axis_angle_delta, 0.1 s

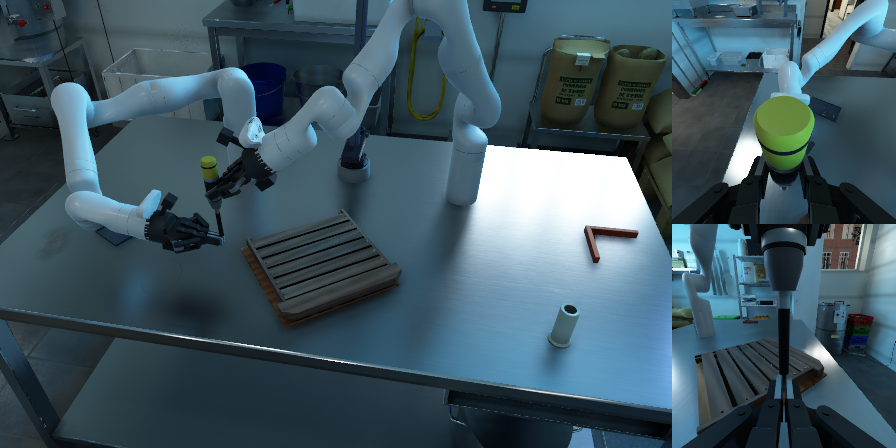R 522 -242 127, 0 99 -12, 100 0 0, 2. L 520 -209 270, 7 -80 -60, -100 -8 0, 31. Camera 1415 218 914, -78 -15 -61, -19 98 0

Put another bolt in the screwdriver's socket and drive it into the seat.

right position: 0.0 0.1 0.1; rotation: 0.98 -0.20 0.07 0.1; gripper: 0.0
left position: -0.1 -0.1 0.0; rotation: -0.82 0.57 -0.09 0.3; gripper: 0.0
